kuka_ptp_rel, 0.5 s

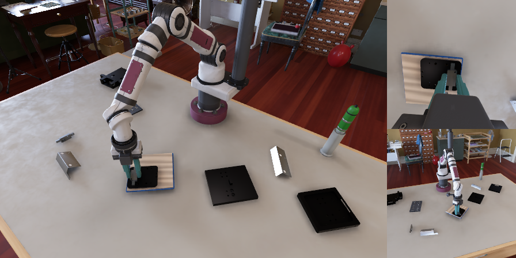R joints -2 48 87 -15 52 -53, 463 16 48, 1 -1 -100, 67 -74 1, 21. Camera 693 424 652, -59 -43 -68, -60 80 1

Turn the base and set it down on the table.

PTP_REL {A1 -0.83, A2 -0.21, A3 0.44, A4 0.23, A5 -0.17, A6 -17.80}
GRIP(0.0)
